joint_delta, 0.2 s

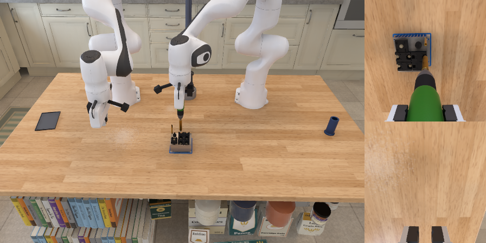R joints 14 -5 -11 148 -1 36 94, 501 -334 193, 1 0 -100, 100 0 1, 13. L joints 13 5 36 133 -4 43 -39, 395 -29 212, 0 0 -100, -100 2 0, 34. Camera 1416 6 894, -79 -2 -61, -2 100 0

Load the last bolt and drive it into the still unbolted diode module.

L499501499502499498499466
